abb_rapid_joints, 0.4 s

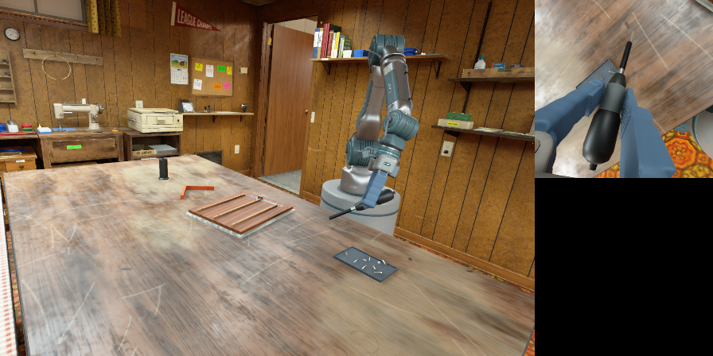R joints -44 7 128 -30 36 -57, 391 251 905, 35 -7 -94, -78 -57 -25, 31. Torso joints 54. Base. Camera 1193 682 1213, -64 -71 -28, -75 66 7
MoveAbsJ [-44.4,7.3,128.2,-29.6,36.1,-57.0], vmax, fine, tool0;
g_MoveTo 30.7;
Set_torso [54.2];
Set_base [0.0,0.0,0.0];

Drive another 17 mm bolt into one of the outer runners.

MoveAbsJ [-46.6,7.1,128.2,-24.0,33.8,-87.5], vmax, fine, tool0;
g_MoveTo 21.4;
